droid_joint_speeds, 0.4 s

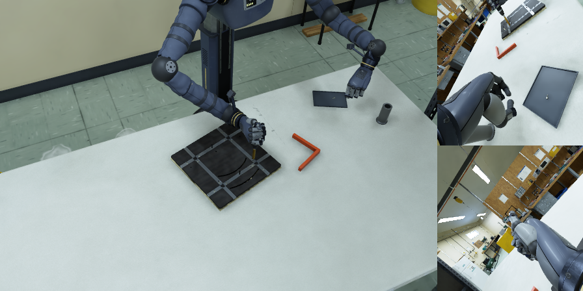R joints 51 61 -104 98 111 72 48, 566 -301 211, 78 61 13, 58 -79 20, 0, tips 54 100 78, 22 35 62, 6 30 59, -11 27 54, -27 39 71. L joints 32 26 -24 77 -112 80 118, 556 186 74, 1 -1 -100, -22 97 -1, 1, tips 17 -35 106, 18 -59 108, 7 -44 74, -10 -40 66, -21 -39 59. Torso joints 739. Base. Camera 1246 -1119 1369, -49 41 -77, 64 77 0

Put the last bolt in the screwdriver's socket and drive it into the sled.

[0.02, 0.04, 0.01, 0.06, 0.02, -0.02, -0.04, 1.00, 0.000, 0.000, 0.000, 0.000, 0.000, 0.000, 0.000, 0.000, 0.000, 0.000, 0.000, 0.000, 0.000, 0.000, 0.000, -0.19, -0.20, 0.38, 0.12, -0.34, 0.16, 0.04, 0.99, 0.000, 0.000, 0.000, 0.000, 0.003, 0.000, 0.000, 0.000, 0.000, 0.000, 0.000, 0.000, 0.000, 0.000, 0.000, -0.002, 0.000, 0.000, 0.000]
